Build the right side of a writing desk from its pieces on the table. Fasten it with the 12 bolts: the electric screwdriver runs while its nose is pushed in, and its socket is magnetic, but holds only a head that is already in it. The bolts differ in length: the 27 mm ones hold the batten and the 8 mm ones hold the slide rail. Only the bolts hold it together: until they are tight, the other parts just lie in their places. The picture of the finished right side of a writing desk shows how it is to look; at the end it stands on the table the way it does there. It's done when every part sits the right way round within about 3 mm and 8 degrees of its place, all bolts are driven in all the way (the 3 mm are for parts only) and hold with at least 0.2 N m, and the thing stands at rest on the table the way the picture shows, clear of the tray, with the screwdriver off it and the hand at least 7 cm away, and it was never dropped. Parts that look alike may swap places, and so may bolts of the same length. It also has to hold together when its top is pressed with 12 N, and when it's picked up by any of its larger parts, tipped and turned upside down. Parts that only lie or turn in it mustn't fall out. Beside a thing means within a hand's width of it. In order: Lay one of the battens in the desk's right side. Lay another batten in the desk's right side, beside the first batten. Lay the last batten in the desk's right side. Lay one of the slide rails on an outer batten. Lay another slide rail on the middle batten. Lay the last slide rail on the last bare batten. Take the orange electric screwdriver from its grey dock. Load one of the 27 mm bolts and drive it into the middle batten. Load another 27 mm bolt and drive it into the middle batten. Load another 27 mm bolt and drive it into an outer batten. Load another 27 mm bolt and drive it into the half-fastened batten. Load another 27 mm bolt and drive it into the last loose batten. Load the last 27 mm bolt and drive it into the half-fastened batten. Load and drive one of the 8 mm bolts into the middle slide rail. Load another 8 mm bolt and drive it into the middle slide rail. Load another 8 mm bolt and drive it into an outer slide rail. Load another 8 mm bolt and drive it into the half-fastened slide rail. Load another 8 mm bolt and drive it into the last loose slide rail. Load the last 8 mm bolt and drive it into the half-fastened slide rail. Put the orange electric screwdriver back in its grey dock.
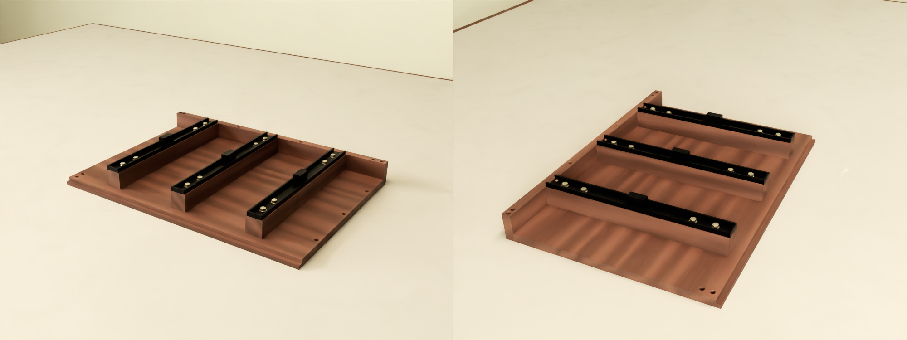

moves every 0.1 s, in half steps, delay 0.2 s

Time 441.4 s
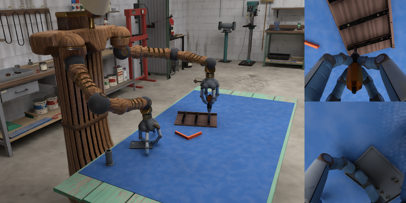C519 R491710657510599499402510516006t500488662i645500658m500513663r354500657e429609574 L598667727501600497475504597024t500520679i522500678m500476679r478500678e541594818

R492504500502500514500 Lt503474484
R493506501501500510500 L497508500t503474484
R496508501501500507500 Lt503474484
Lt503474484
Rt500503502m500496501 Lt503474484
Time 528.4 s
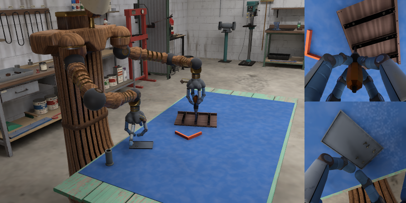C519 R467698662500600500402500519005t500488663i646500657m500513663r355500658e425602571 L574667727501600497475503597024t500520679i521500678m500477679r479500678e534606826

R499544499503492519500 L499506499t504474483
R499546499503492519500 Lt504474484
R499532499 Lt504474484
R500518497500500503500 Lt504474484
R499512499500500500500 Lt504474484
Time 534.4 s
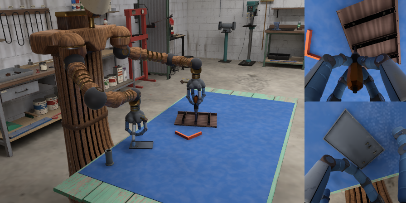C519 R468698662500600500401500512000t500492661i618500676m500508662r382500676e426601571 L574667727501600497475503597024t500521679i521498678m497477679r478502679e534607826

Lt503474484i474507483
Lt503474484i473505483r529496482
Lt503474484i472503483
Lt503474484i471502483m500539473r527499483
Lt503474484i471501482
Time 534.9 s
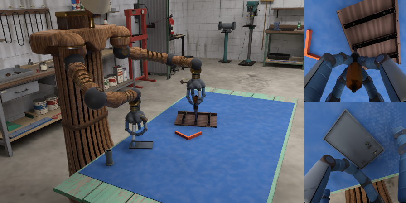C519 R468698662500600500401500512000t500492661i618500676m500508662r382500676e426601571 L574667727501600497475503597024t500521679i522501678m502477679r479498678e534607826

Lt503474484r527500483
Lt503474484
Lt503474484
Lt503474484i470501482
Lt503474484m499539473
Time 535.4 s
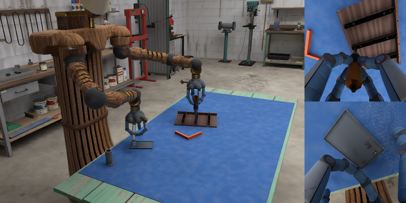C519 R468698662500600500401500512000t500492661i618500676m500508662r382500676e426601571 L574667727501600497475503597024t500521679i522501678m502477679r479499678e534607826

Lt503474484i471500482r527500483
Lt503474484i470500482
Lt503474484i469501481
Lt503474484
Lt503474484
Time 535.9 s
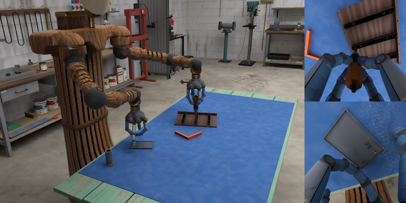C519 R468698662500600500401500512000t500492661i618500676m500508662r382500676e426601571 L574667727501600497475503597024t500521679i522500678m501477679r479499678e534607826

Lt503474484i470501482r528500483
Lt503474484
Lt503474484
Lt503474484i469500481
Lt503474484
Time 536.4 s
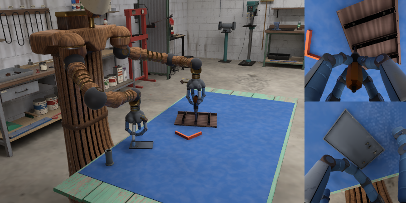C519 R468698662500600500401500512000t500492661i618500676m500508662r382500676e426601571 L574667727501600497475503597024t500521679i522500678m501477679r479499678e534607826

L497502500t503474484m499539473r528501483
L497494500t503474484
L499490499t503474484
L499490499t503474484i468501480
L497490500t503474484r528500482
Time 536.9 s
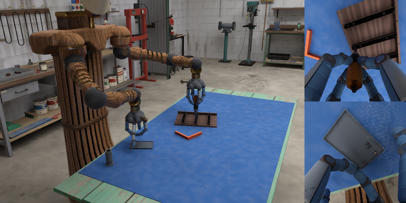C519 R468698662500600500401500512000t500492661i618500676m500508662r382500676e426601571 L574666727501600497475503597024t500521679i522500678m500477679r479500678e534607826

Lt503474484
Lt503473484i469501480
Lt503473484
Lt503473484r528499482
Lt503473483
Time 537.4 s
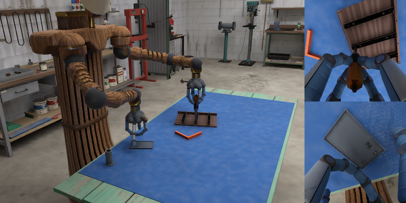C519 R468698662500600500401500512000t500492661i618500676m500508662r382500676e426601571 L574666727501600497475503597025t500521679i522500678m500477679r478500679e534606826

Lt503473483m501539473
Lt503473483
Lt503473483
Lt503473483
L497502500t503473483
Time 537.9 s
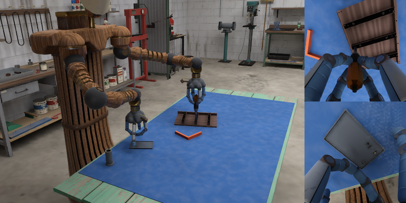C519 R468698662500600500401500512000t500492661i618500676m500508662r382500676e426601571 L574666727501600497475503597025t500521679i522500678m500477679r478500679e534606826

L497504500t503473483
L497504500t503473483
Lt503473483
Lt503473484i469501481
Lt503473483
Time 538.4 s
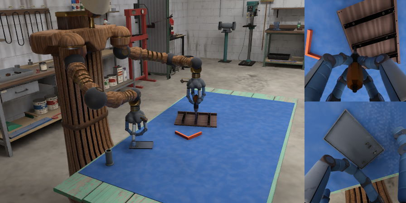C519 R468698662500600500401500512000t500492661i618500676m500508662r382500676e426601571 L574666727501600497475503597025t500521679i522500678m500477679r478500679e534606826

Lt503473483e500514492
L497504500t503473483
L497506500t503473483
L497506500t503473483
Lt503473483i470501481
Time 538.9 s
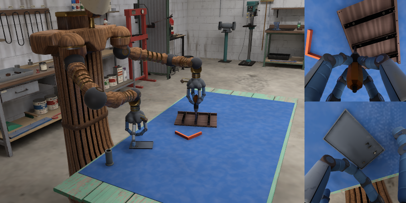C519 R468698662500600500401500512000t500492661i618500676m500508662r382500676e426601571 L574666727501600497475504597025t500521679i522500678m500477679r479500679e534608826

Lt503473483
L497506500t503474483
L497506500t503474484i469502481r529499482
Lt503474484
Lt503474484r529498482
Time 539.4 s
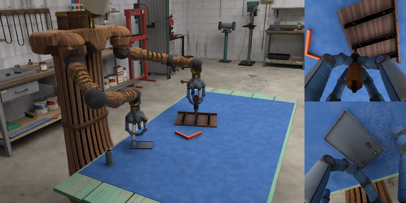C519 R468698662500600500401500512000t500492661i618500676m500508662r382500676e426601571 L574667727501600497475503597024t500521679i521500678m499477679r478500679e534608825

L497506500t503474483i471507481m508539473r530494481
Lt503474484i473510482m512539473r531491481
Lt503474484i475507484r531494481
Lt503474484m504539473
L499506501t503474484i472503483r528499482
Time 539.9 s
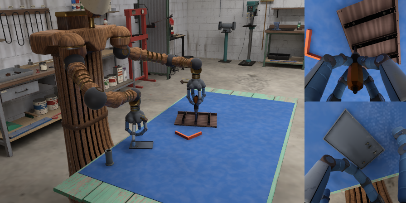C519 R468698662500600500401500512000t500492661i618500676m500508662r382500676e426601571 L574667727502600497475503597024t500521679i520498678m497477679r477501679e534609825

Lt503474484i471501483
Lt503474484m499539473
L497506500t503474484r527500483
Lt503474484
Lt503474484i470501482m499539473
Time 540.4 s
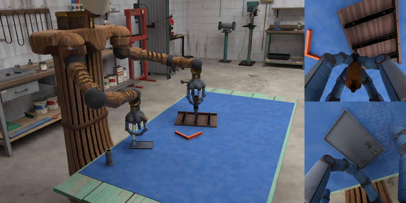C519 R468698662500600500401500512000t500492661i618500676m500508662r382500676e426601571 L574667727501600497475503597024t500521679i523501678m502477679r479498678e534609825

Lt503474484r527501483
Lt503474484i470500482
Lt503474484m499539473
Lt503474484
Lt503474484i469501481
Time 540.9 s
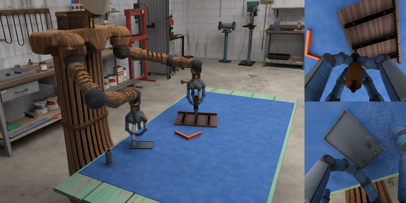C519 R468698662500600500401500512000t500492661i618500676m500508662r382500676e426601571 L574667727501600497475503597024t500521679i522501678m502477679r479499678e534609825

Lt503474484m499539473
Lt503474484
Lt503474484
Lt503474484
L502502509494500503500t504474484
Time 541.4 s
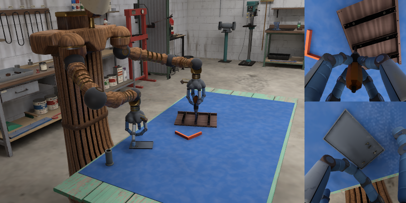C519 R468698662500600500401500512000t500492661i618500676m500508662r382500676e426601571 L574667727501600497475503597024t500521679i522500678m501477679r479499678e534609825

L508498517490500507500t504474484i469500481
L506496516491500505500t504474484r528501483
Lt504473484
L493498493504500496500t504473484
L487496482512498492500t504473483
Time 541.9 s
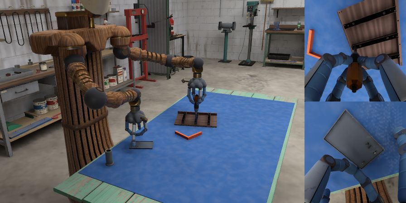C519 R468698662500600500401500512000t500492661i618500676m500508662r382500676e426601571 L575667729498600492475507597024t500521679i522500678m501477679r479499678e532610828

L488490484510498493500t504473483i469501480
L493484493t504473483
L497474500t504473483
L496468501t504473483
L497476500t504473483
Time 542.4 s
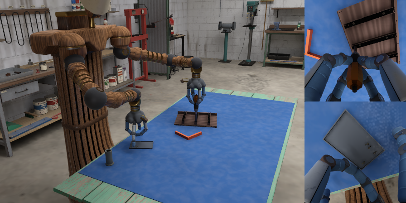C519 R468698662500600500401500512000t500492661i618500676m500508662r382500676e426601571 L574666727501600497475503597025t500521679i522500678m500477679r478500679e534608825

Lt504473483e506490495
Lt504473483
Lt504473483r529499482
Lt504473483
Lt503473483
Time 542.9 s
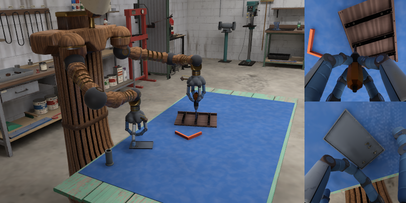C519 R468698662500600500401500512000t500492661i618500676m500508662r382500676e426601571 L574661727501600497475503597025t500521679i522500678m500477679r478500679e535605825

Lt503473483
Lt503473483
Lt503473483
Lt503473483
Lt503473483
Lt503473483i469501481
Lt503473483
Lt503473483
Lt503473483
Lt503473483
Lt503473483
Lt503473483
Lt503473483
Lt503473483
Lt503473483
Lt503473483
Lt503473483
Lt503473483
R499492499 Lt503473483
R500478497 Lt503473483i469502481
R506458495503512500500 Lt503473483
R514442492507530499500 Lt503473483m500538474
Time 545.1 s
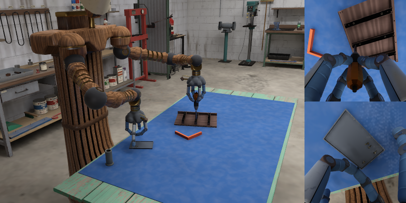C519 R468697662500600500401500512000t500492661i618500676m500508662r382500676e426600571 L574661727501600497475503597025t500521679i522500678m500477679r478500679e535605825

R519448491511550498500 Lt503473483
R520470489514568498500 Lt503473483
R520490489517576501500 Lt503473483
R520498489518578502500e447548492 Lt503473483
R519498491518578505500 Lt503473483
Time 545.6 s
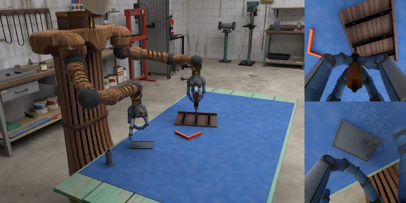C519 R472686661502600506408500540000t500492661i618500676m500508662r382500676e418600567 L574661727501600497475503597025t500521679i522500678m500477679r478500679e535605825

R516496491520578506500 Lt503473483
R516496488521578508500 L496486501t503473483
R516498488522576512500 L494472500500502500500t503473483
R517496489522576515500 L488454492497510503500t503473483
R519496488522576515500 L475440479488524508500t503473483e507480493
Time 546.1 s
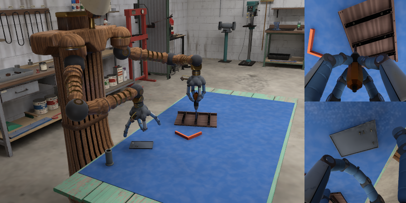C519 R479685658509597522469482593000t500492661i618500676m500508662r382500676e402615566 L574661727501600497475503597025t500521679i522500678m500477679r478500679e535606826

R519498488523574517500 L462444464481538512500t503473483
R516498491525572521500 L450464451473552514500t503473483
R516496491526572522500 L443482447467560514500t503473483
R519496491527570524500e474544522 L443488450463562513500t503473483e491550490
R520496492527570527500 L440488452460560510500t503473483
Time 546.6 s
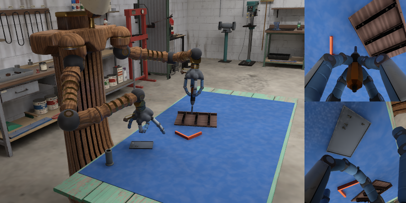C519 R485684656513592536542462582000t500492661i618500676m500508662r382500676e390630571 L566648719491598484502516599025t500521679i522500678m500477679r478500679e535605825

R520496492527570529500 L437490452457558507500t503473483
R517496492528568531500 L436492448453556502500t503473483i469501481
R516498491530566532500 L437492446452554501500t503473483e474574478
R516498491528564534500 L439492445449550498500t503473483
R517498492530562535500e495530521 L437494441446546495500t503473483e469580469
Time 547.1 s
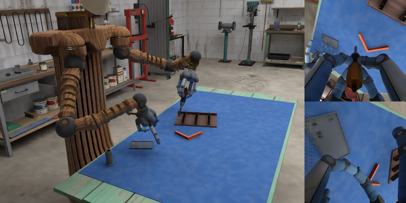C519 R490683654518586548588465531000t500492661i618500676m500508662r382500676e384642578 L550646706470587462547548574025t500521679i522500678m500477679r478500679e531622822

R516498494526552531500 L437500441449540495500t503473483
R510496496518536522500 L439510445458532495500t503473483e467570465
R503496497511520512500 L440520449469520496500t503473483
R500498500504508504500 L445526458483512496500t503473483
L455524468493506498500t503473483r529500481
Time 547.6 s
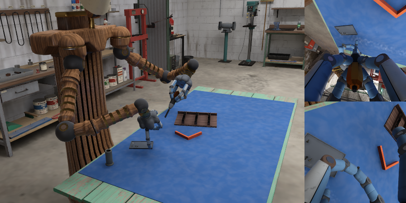C519 R495682652522578559595497469000t500492661i618500676m500508662r382500676e381649583 L531645688450564442572568514025t500521679i522500678m500477679r478500679e522642813

L467520479t503473483e489518488
L479512489t503473483
L492504497t503473483
L497498500t503473483
L499496501499500501500t503473483
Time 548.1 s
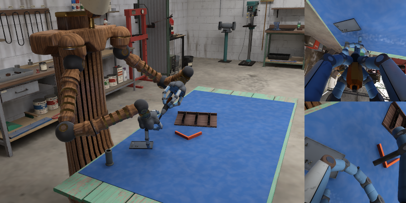C519 R495682652522577560594500465000t500492661i618500676m500508662r382500676e381650584 L520652679448560440573568504025t500521679i522500678m500477679r479500679e517650809

Lt503473483
Lt503473482
Lt503473482
Lt503473483
Lt503473483
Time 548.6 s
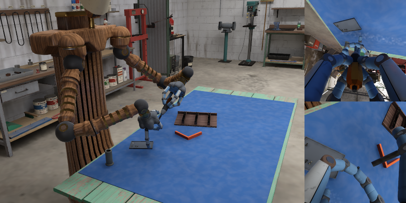C519 R495682652522577560594500465000t500492661i618500676m500508662r382500676e381650584 L520652679447560440573568504025t500521679i522500678m500477679r479500679e517651809

Lt503473483
Lt503473483
Lt503473483
Lt503473483
Lt503473483
Lt503473483
Lt503473483
Lt503473483
Lt503473483
Lt503473483
Lt503473483
Lt503473483
Lt503473483
Lt503473483
Lt503473483
Lt503473483
Lt503473483
R501496501 Lt503473483
R506488503 Lt503473483
R511482506 Lt503473483i469500481
R514482509 Lt503473483
R512484510 Lt503473483
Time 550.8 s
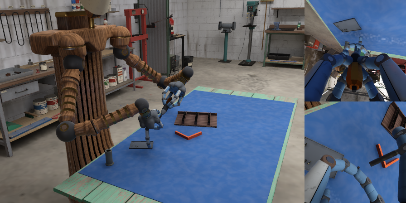C519 R497681652522577560594500465000t500492661i618500676m500508662r382500676e382649583 L520652679447560440573568504025t500521679i522500678m500477679r479500678e517651809

R510486507 Lt503473483
R505490506 Lt503473483
R500494503 Lt503473483
R499496501501502499500 Lt503473483
Lt503473483
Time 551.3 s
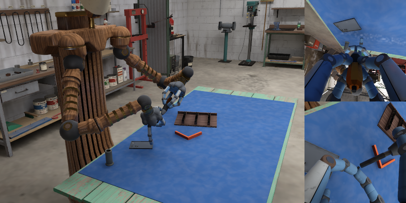C519 R500677654522577560594500465000t500492661i618500676m500508662r382500676e387648582 L520652679447560440573568504025t500521679i522500678m500477679r479500678e517651809

R497498500500500500500 Lt503473483
Lt503473483
R499500501 Lt503473483
R498500504 Lt503473483
R498498507 Lt503473483
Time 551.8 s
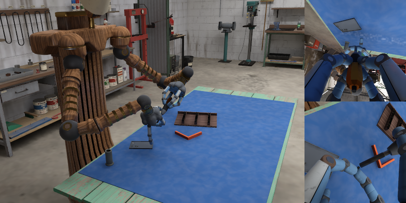C519 R500677654522577560594500465000t500492661i618500676m500508662r382500676e387648583 L520652679447560440573568504025t500521679i522500678m500477679r479500678e517651809

R500494506 Lt503473483
R501492504 Lt503473483
R501492504 L499498501499500499500t503473483
R501494504 L497498503496504496500t503473483
R501496504 L497498503491512490500t503473483
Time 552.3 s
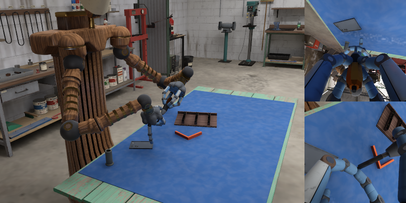C519 R500676655522577560594500465000t500492661i618500676m500508662r382500676e388648583 L520652679447560440573568504025t500521679i522500678m500477679r479500678e517651809

R501498504 L497498500481524477500t503473483
L497498500473532468500t503473483e505498493
L497498500470536465500t503473483
R499500501 L497498500469538463500t503473483
L496498498469540461500t503473483
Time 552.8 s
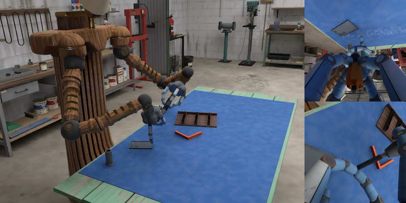C519 R501676655522577560594500465000t500492662i618500676m500508662r382500676e389648583 L520652679447560440582554482024t500521679i522500678m500477679r479500678e517651808

L496498501476530471500t503473483
L496498501500500500500t503473483e503496500
R500496503 L496498501522472526500t503473483
R499496501 L497500503530462538500t503473483
L499500501526468534500t503473483
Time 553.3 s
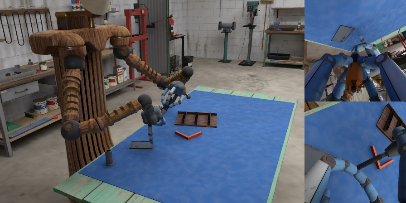C519 R501676655522577560594500465000t500492662i618500676m500508662r382500676e388648583 L520652679447561441584528454024t500521679i522500678m500477679r479500678e517651807

R499498501 L499498499505494506500t503473483i469501480e507494499
L497496500482522478500t503473483
R499500501 L497498500470536465500t503473483
L497498500468540462500t503473483
R500498503 L497496500469540461500t503473483e506496492
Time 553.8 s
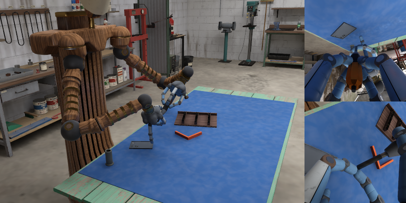C519 R501676655522577560594500465000t500492662i618500676m500508662r382500676e389648583 L520652680447561441585538463024t500521679i522500678m500477679r479500678e517651808

L497496500469540461500t503473483
L496496501468540462500t503473483
R500498500 L494498500473534468500t503473483
L497498500487518482500t503473483
L497498500496506496500t503473483i470500481
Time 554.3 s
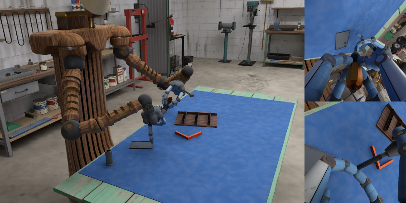C519 R501676656522577560594500465000t500492662i618500676m500508662r382500676e389648583 L520651680448562442569491428024t500521679i522500678m500477679r479500678e517652806

R500498503 Lt504473483
Lt504473483i469500480
R499498501 Lt504473483
Lt504473483i470500481
Lt504473483
Lt504473483
Lt504473483i469500480
R497500500 Lt504473483
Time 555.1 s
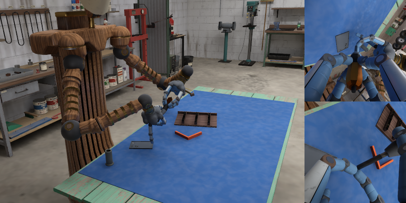C519 R501676656522577560594500465000t500492662i618500676m500508662r382500676e389648583 L520651680448563442565484425024t500521679i522500678m500476679r479500678e517652805

R496502498 Lt504473483i469500481
R493504495 Lt504473483
R489508491m500496497 Lt504473483m499538474
R482514489 Lt504473483
R475520488 Lt504473483i469500480
R476520489e477504499 Lt504473483
